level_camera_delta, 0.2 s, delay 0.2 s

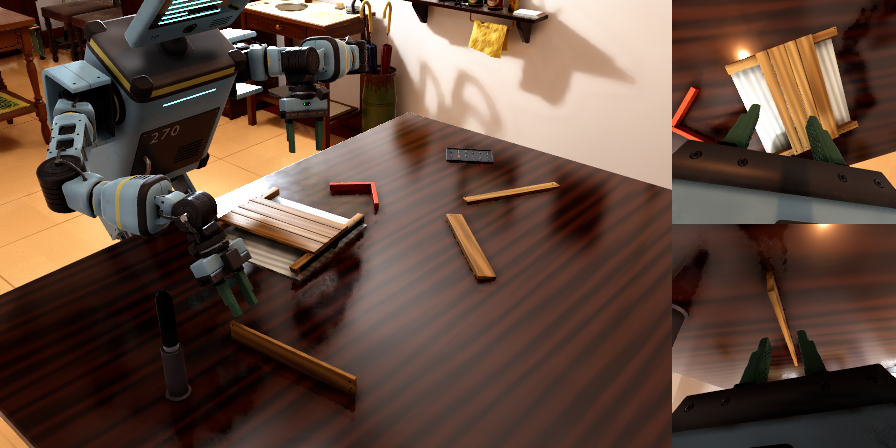R -187 821 1102, 43 85 -30, 56 1 83, 35. L -78 691 1585, 4 95 -30, -91 -9 -40, 61. Base. Camera 920, 0 50 87, 100 0 0

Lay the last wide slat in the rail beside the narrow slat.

R502500493500500499500 L475497452490456515500 B500500500
